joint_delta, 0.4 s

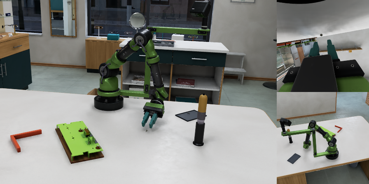R joints -55 44 18 126 -121 91 -40, 294 252 37, 87 -24 -42, 26 96 0, 27. Camera 1586 345 612, -95 -10 -31, -12 99 4

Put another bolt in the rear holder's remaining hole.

R507536505482485515510486
